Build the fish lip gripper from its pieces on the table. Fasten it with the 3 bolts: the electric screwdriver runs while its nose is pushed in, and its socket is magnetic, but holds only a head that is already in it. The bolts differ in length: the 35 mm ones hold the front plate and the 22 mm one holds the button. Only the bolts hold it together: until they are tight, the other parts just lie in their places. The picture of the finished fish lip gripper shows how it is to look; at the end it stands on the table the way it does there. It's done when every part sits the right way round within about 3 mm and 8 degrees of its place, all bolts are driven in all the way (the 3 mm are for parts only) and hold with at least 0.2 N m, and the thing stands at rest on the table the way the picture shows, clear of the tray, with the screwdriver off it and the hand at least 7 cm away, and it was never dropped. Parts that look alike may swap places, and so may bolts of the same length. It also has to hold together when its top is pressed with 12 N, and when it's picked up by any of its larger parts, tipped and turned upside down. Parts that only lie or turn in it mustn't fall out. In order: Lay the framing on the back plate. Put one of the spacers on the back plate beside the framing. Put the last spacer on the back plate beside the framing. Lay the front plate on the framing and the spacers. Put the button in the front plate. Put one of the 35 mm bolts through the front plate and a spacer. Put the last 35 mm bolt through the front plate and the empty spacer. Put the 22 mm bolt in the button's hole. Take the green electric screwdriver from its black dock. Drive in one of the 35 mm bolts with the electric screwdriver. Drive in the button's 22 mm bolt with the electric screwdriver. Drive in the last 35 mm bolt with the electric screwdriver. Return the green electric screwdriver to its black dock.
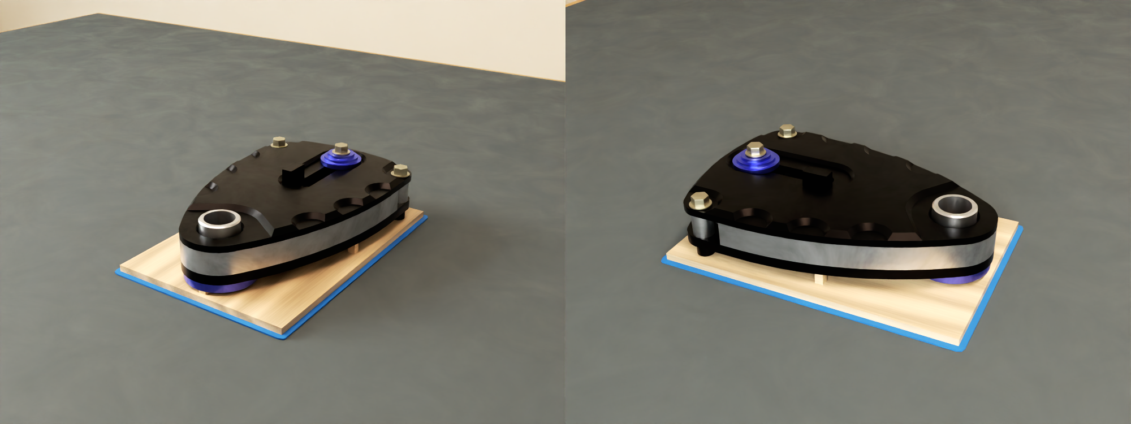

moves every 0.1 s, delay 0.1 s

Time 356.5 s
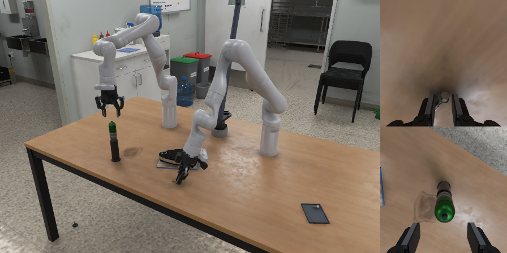C525 R405645605497600502400497509058e445546671 L485706553463593502499502400029e547564581

hold
hold
L500498500
L500490499
L500480499
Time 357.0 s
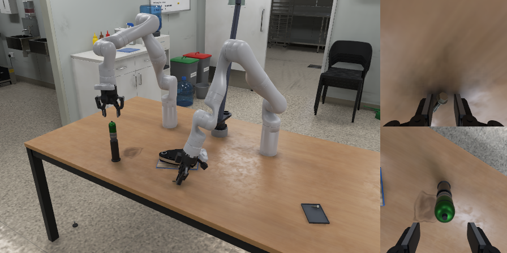C525 R405645605497600502400497509058e445546671 L485705553463593502499502400026e547564581

L500475500
L500477501
L500486500
L499495500
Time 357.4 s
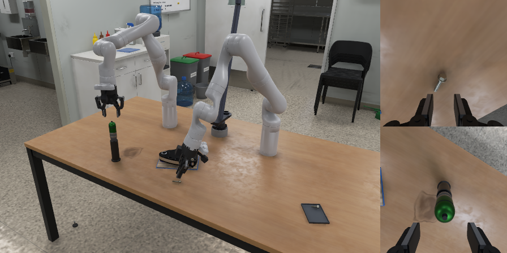C525 R405645605497600502400497509058e445546671 L485695553463593502499501400026e550559587

hold
hold
hold
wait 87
R504499495501497500464 L507499498500501500496
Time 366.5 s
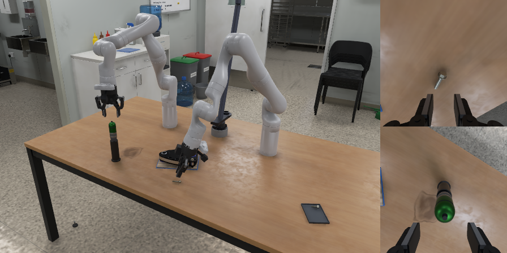C525 R405645605497600502400497509058e445546671 L485695553463593502499502400026e550558588

R512495485502493500500 L521499494
R523493473503488500500 L535498489500502501500
R529491465504484500500 L544497487500503501500
R534494461505482501500 L549496485500503501500
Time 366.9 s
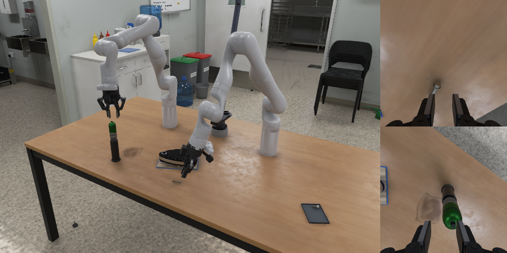C525 R411643599497600504400497500022e446548667 L493695551463593502497502400022e555556585

R537496460505481501500 L550496485500503501500
R540502463505480501500 L550497485501503501500
R541507467505479502500 L550497485501503500500
R544512468504479502500 L551497484500503500500
